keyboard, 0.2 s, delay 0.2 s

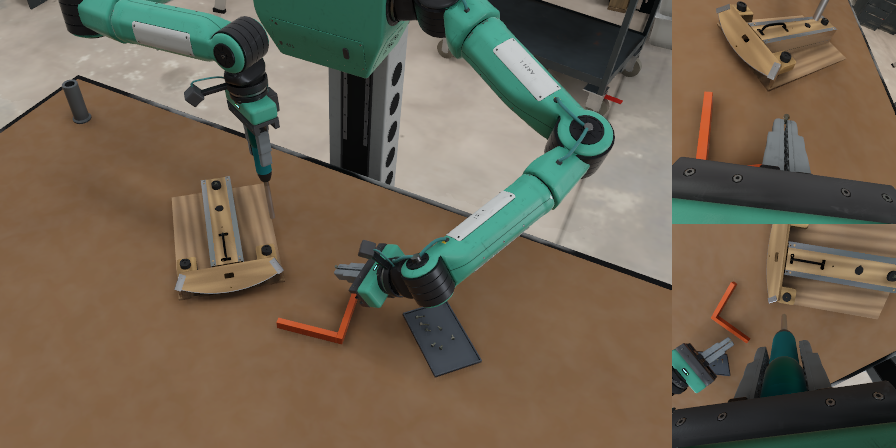R -139 742 874, 7 99 -9, -52 12 85, 34. L 11 932 753, -66 55 52, 52 -17 84, 2. Base. Camera 1034, 0 73 69, 100 0 0

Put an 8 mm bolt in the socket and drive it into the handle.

R> d25 r9 s32 i2 j1 x33 L> a14 r5 w5 i1 e1 j6
